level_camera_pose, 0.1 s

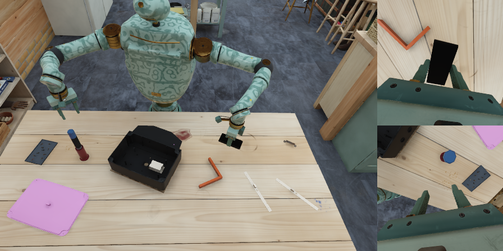R -525 823 760, 1 100 0, -78 0 -63, 56. L 254 924 707, 0 100 2, 43 -1 90, 50. Base. Camera 1083, 3 76 65, 100 -4 0
R369706440501600500422500437056 L563731427500600502543499590050 B500500500

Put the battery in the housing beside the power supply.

R369706440500600500422500437056 L563731427500600501543499590039 B501493486
